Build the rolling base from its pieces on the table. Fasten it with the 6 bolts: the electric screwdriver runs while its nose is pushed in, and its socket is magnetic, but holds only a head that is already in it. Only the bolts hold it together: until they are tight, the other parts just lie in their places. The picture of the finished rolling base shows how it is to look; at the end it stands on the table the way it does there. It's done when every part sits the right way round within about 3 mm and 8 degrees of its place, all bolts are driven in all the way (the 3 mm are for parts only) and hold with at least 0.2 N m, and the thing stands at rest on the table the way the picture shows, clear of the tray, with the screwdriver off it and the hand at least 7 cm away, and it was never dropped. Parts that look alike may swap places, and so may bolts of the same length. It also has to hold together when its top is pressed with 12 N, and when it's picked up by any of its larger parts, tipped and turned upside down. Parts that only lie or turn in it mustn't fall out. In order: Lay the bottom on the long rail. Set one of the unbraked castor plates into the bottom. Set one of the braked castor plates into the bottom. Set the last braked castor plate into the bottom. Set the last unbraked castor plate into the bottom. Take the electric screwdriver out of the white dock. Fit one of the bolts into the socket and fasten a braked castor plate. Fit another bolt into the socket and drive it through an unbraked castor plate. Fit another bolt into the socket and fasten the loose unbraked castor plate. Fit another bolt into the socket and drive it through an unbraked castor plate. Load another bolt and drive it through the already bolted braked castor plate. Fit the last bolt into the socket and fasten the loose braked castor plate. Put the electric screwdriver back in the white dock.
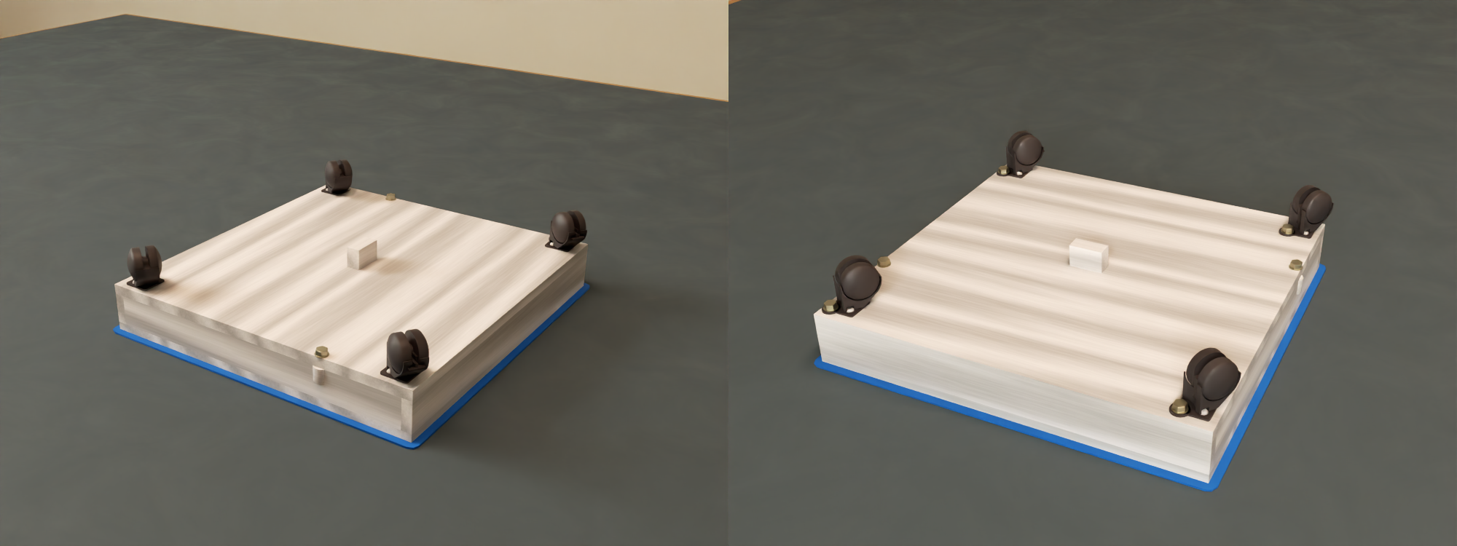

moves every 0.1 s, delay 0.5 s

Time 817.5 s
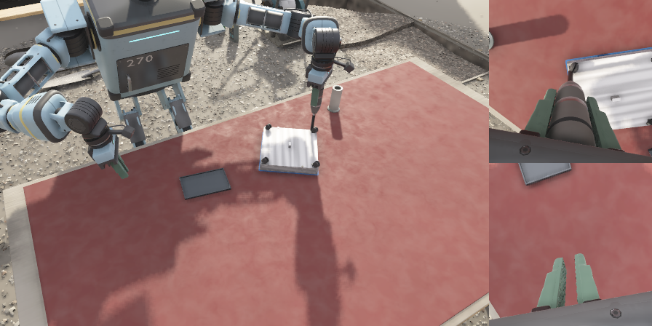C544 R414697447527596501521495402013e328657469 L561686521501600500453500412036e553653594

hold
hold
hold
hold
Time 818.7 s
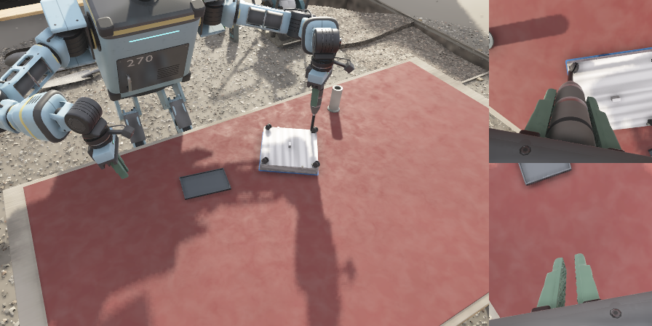C544 R414697447527596501521495402013e328657469 L561686521501600500453500412036e553653595

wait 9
L500505500500500500500
L500504500500497500500
L500502501500494500500
L500500501
L500499501
L500498500
L499497500
L499494500
L499492500
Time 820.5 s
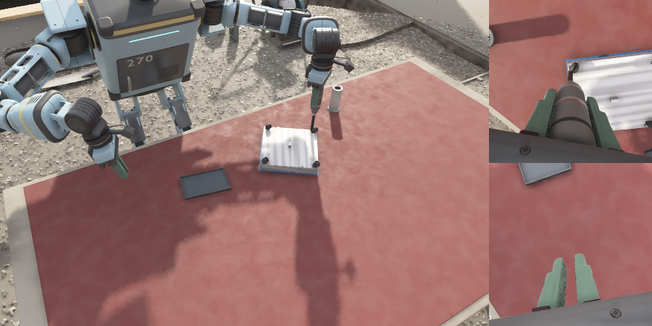C544 R414697447527596501521495402013e328657469 L561686521501600499457500410036e553653595

hold
L500498500
hold
hold
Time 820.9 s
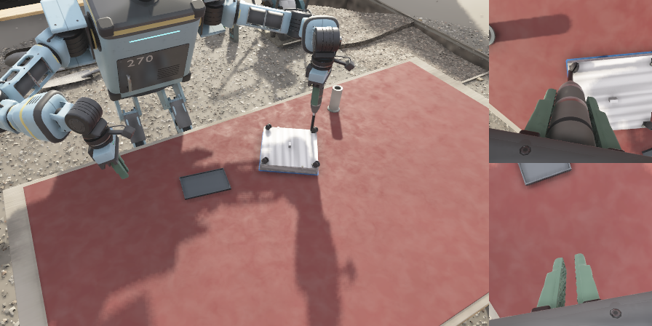C544 R414697447527596501521495402013e328657469 L561685521501600499458500409036e553653595

Le497512496
hold
hold
hold
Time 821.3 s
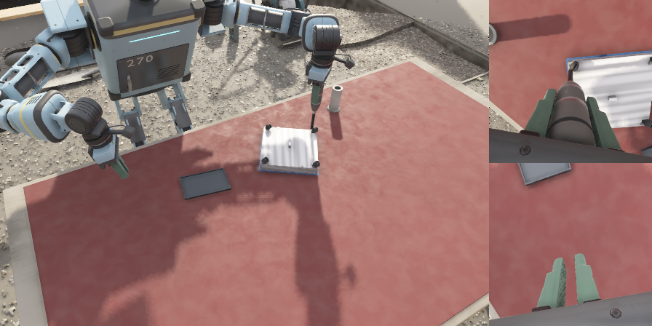C544 R414697447527596501521495402013e328657469 L561684521501600500458500409036e553653594

hold
hold
hold
hold
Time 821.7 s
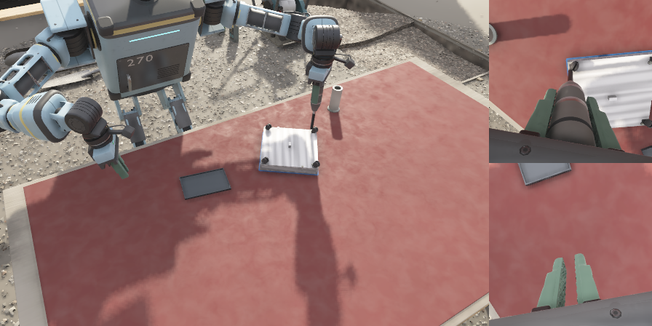C544 R414697447527596501521495402013e328657469 L561684521501600500458500409036e552656593

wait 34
L500497500
L499490500e502492500
L499482501e503484500
L500475502e503479502
L503471506500502500500e503475504
L510469514500508500500e503472512
L517468523500513500500e503471521
L523471532500516500500e502476527
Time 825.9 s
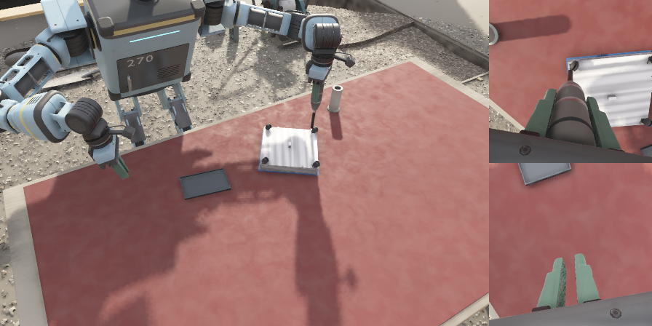C544 R414697447526596501521495402013e328657469 L561681521501600500458500409036e553654593

L526477539500517500500
L527481541499517500500
L527488543500517500500
L527492543500517500500
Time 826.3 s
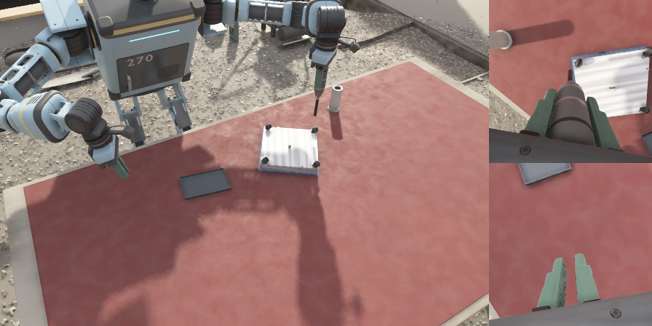C544 R414697447527596501520495402013e328657469 L564669525502600500451500413036e554644595

L527496543501516500500
L526500541501514499500
L523503534500512499500
L516508522500507500500
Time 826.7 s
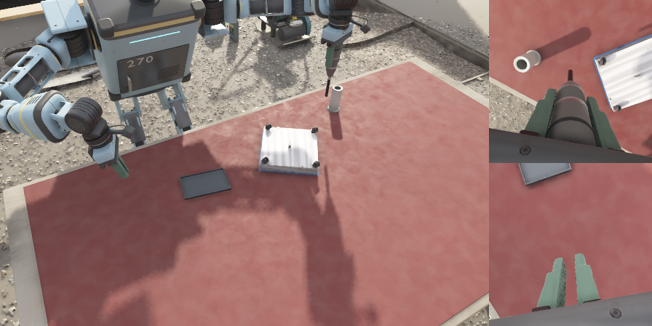C544 R414697447527596501521495402013e328658469 L575661541501600498431500428036e554638608

L507511511500503500500e497499511
L502507504
hold
hold
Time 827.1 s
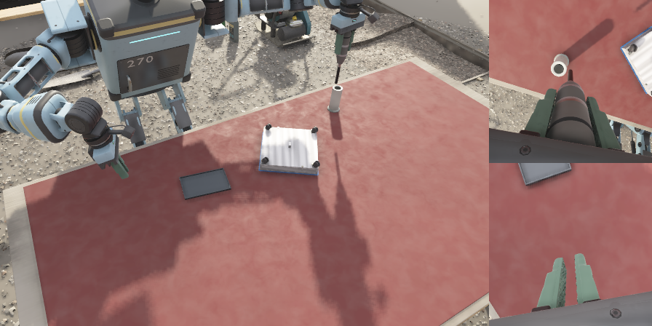C544 R414697447527596501521495402013e328658469 L587660559501600499416500445036e553638620

hold
hold
hold
hold
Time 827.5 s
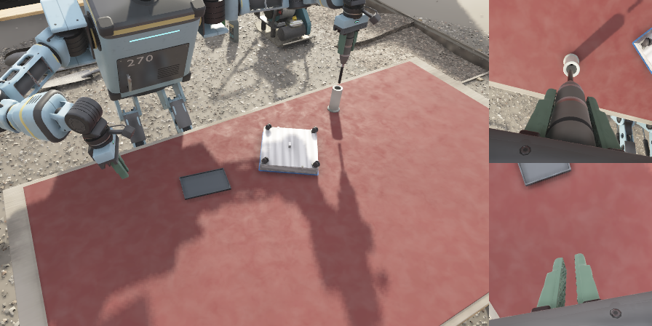C544 R414697447527596501521495402013e328657469 L590663563501600498414500449036e552638625

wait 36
L499504499
L498510498
L498519498
L498526500
L499531500500500501500
L499532500
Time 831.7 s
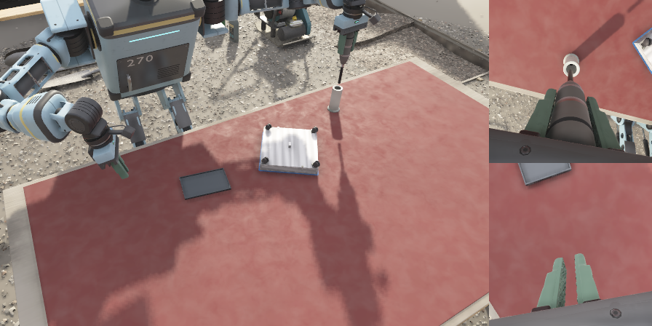C544 R414697447527596501521495402013e328657469 L590663563501600498414500449036e552638625

L499530501
L499527501
L500520501
L500514501
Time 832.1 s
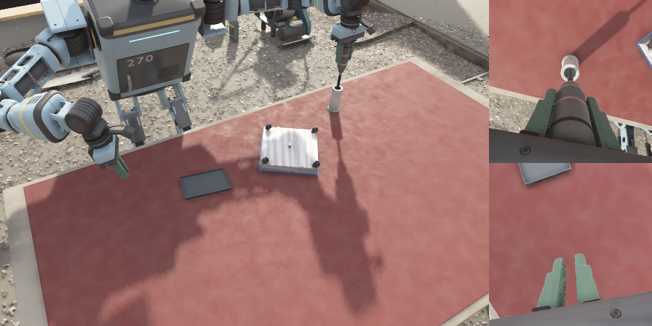C544 R414697447527596501521495402013e328657469 L589673563501600499414500449036e551639627

L500509500
L500505499
hold
L500499500
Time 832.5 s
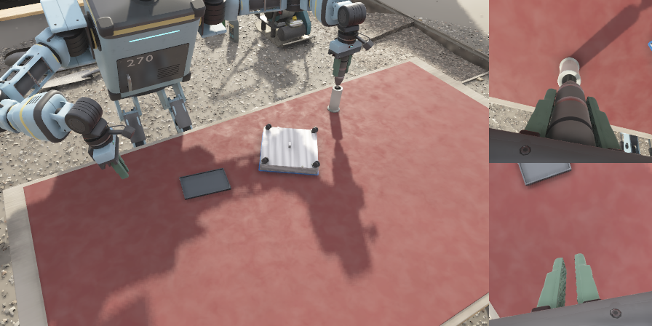C544 R414697447527596501521495402013e328657469 L589686563501600499414500449036e550640630

hold
hold
hold
hold
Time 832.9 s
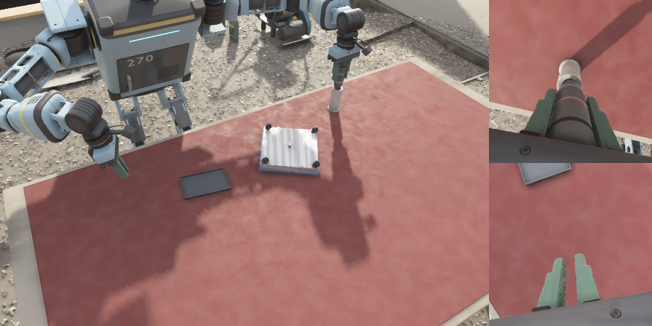C544 R414697447527596501521495402013e328657469 L589690563501600499414500449036e550641630

hold
L500499500
hold
hold
hold
L500500500
L501503500
L501504500
hold
L500501500500500500526
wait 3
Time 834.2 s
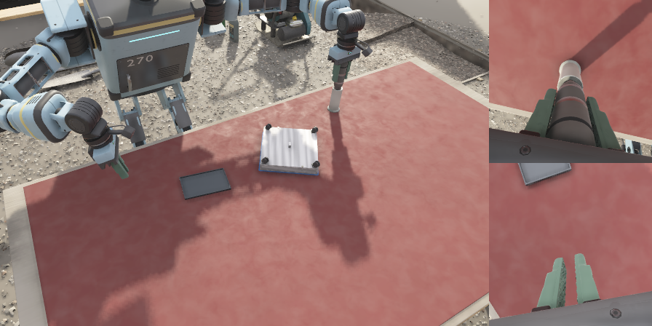C544 R414697447527596501521495402013e328657469 L589691563501600499414500449036e550641630

L500499500
L499495500
L500488500
L500479500
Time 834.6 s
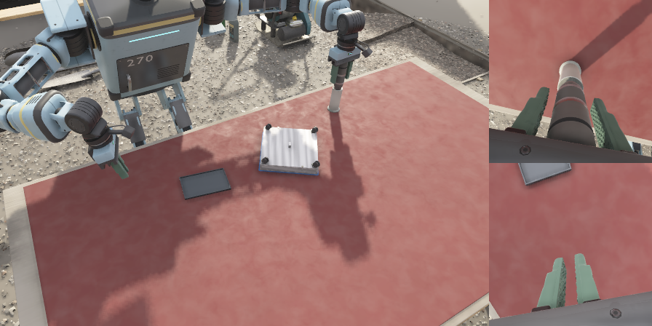C544 R414697447527596501521495402013e328657469 L589691563501600498414500449060e550641630

L500472500
L499467500
L500464500
L500467500
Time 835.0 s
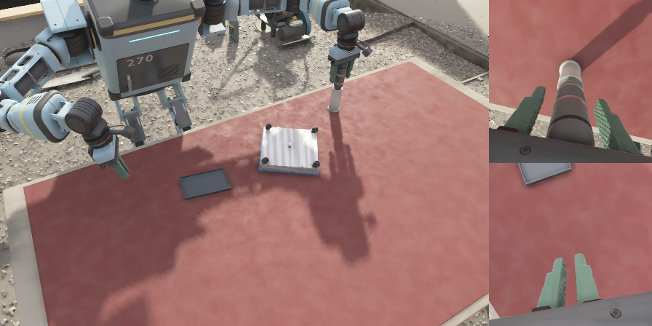C544 R414697447527596501521495402013e328657469 L589690563501600499414500449062e550641630

L500472500
L500480500
L501488500
L501495501
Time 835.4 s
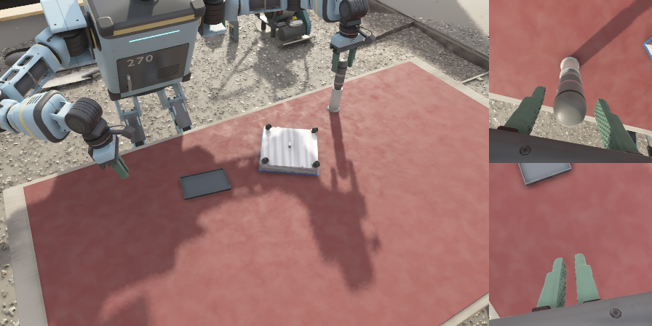C544 R414697447527596501521495402013e328657469 L589678563501600498414500449062e551640629

hold
hold
hold
hold
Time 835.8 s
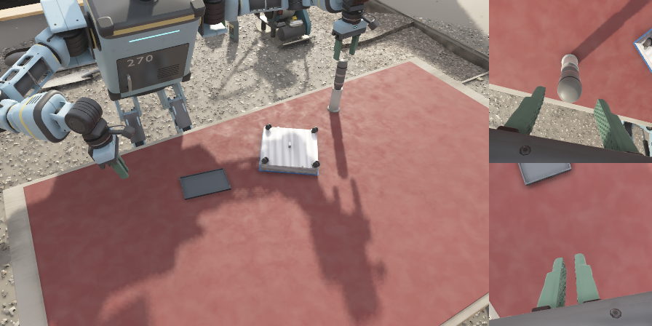C544 R414697447527596501521495402013e328657469 L589667563501600498414500449062e551639626

hold
hold
hold
hold
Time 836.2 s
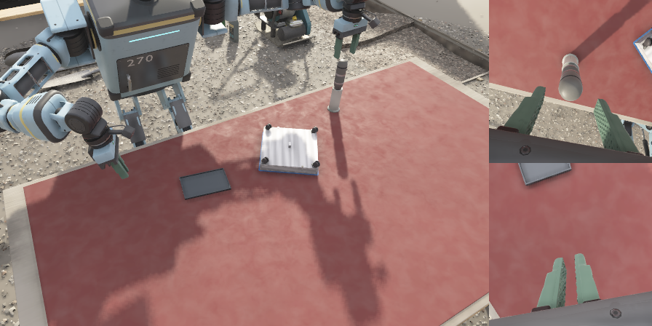C544 R414697447527596501521495402013e328657469 L589666563501600498414500449062e552639625

hold
hold
hold
hold
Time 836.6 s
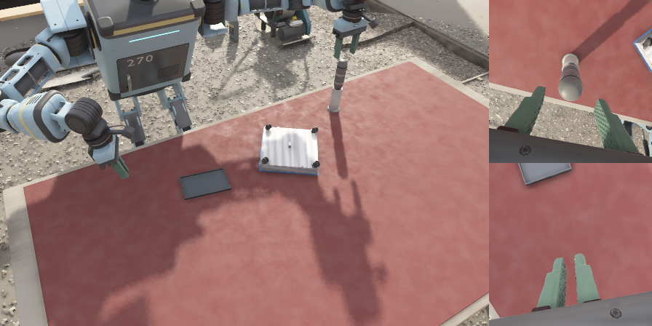C544 R414697447527596501521495402013e328657469 L589666563501600498414500449062e552639625

done
